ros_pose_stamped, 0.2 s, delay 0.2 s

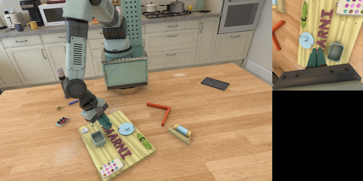R 409 -116 73, 0 37 -93, 69 -67 -27, 6. Camera 945 -31 575, -84 8 -54, 13 99 -7
pose: {position: {x: 0.4092, y: -0.1159, z: 0.0729}, orientation: {x: -0.911, y: -0.367, z: -0.071, w: 0.176}}
gripper: {position: 0.0061}

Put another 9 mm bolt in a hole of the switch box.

pose: {position: {x: 0.4641, y: -0.1337, z: 0.0795}, orientation: {x: -0.967, y: -0.251, z: 0.021, w: 0.036}}
gripper: {position: 0.0000}
